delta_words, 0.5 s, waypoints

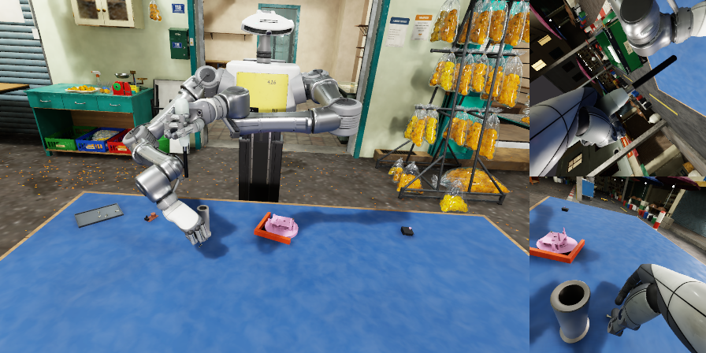R -184 587 758, 16 95 26, 79 4 -61, 0, tips 18 39 122, 19 63 124, 7 47 80, -11 43 71. L -203 217 670, -12 10 -99, 99 -10 -13, 0, tips 19 -51 133, 17 -65 134, 7 -41 79, -10 -36 73. Base. Camera 628, 2 43 90, 100 -5 0

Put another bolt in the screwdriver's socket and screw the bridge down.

R down 35 away 6 ccw 4 close 1t500500500i500500500m500500499r500499500 L right 0 tipaway 0t500497499i500502500m500498495r500495493 B500500500
